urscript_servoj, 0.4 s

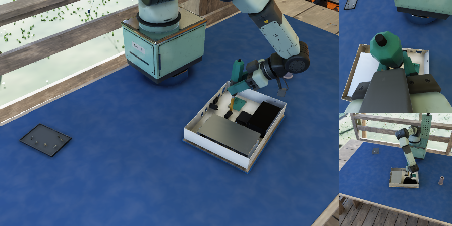R joints 12 63 35 95 -37 87 -167, 357 -7 138, -65 -37 -66, -50 87 0, 38. Camera 876 -760 830, -55 49 -68, 67 74 0
servoj([0.2140, 1.0994, 0.6166, 1.6606, -0.6510, 1.5117, -2.9064])
rq_move(151)

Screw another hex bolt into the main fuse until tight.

servoj([0.2130, 1.1039, 0.6148, 1.6589, -0.6529, 1.5101, -2.9058])
rq_move(178)
